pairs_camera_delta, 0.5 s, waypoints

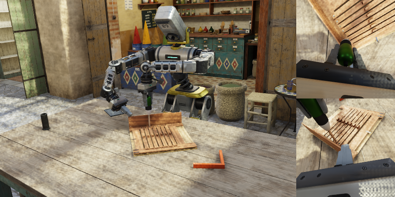R -105 89 1636, 71 62 -35, -61 27 -75, 0. L 0 27 1600, 5 95 30, -60 27 -75, 35. Base. Camera 677, -6 -95 -30

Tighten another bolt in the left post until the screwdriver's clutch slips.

R: position x=+0 y=+5 z=+2 rotation rx=+0.5 ry=-0.2 rz=+0.3 | L: position x=-1 y=-10 z=-4 rotation rx=+0.2 ry=+0.0 rz=+0.0 grip=-10 | base forward=+0 left=+0 turn_left=+0.0
